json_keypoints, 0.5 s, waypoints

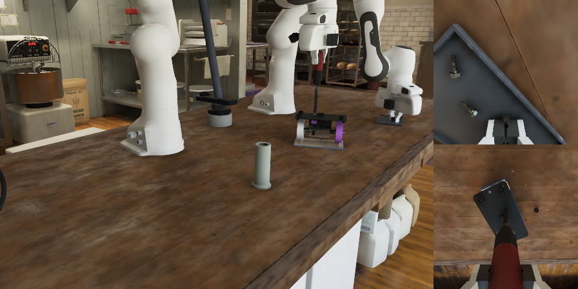R 399 20 276, 0 1 -100, 0 100 1, 27. L 526 483 15, 0 0 -100, 89 -45 0, 2. Camera 974 -1153 396, -62 72 -30, 76 65 0
{"right": {"points": [399.2, 18.8, 396.4, 399.2, -3.4, 276.2, 399.3, 43.5, 276.7]}, "left": {"points": [526.0, 482.9, 135.2, 536.1, 478.2, 15.2, 516.5, 488.0, 15.2]}}

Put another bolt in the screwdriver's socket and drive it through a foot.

{"right": {"points": [399.5, 18.6, 394.2, 399.5, 9.7, 274.1, 399.6, 29.7, 274.3]}, "left": {"points": [525.9, 482.9, 135.4, 536.8, 477.9, 15.4, 515.7, 488.5, 15.4]}}
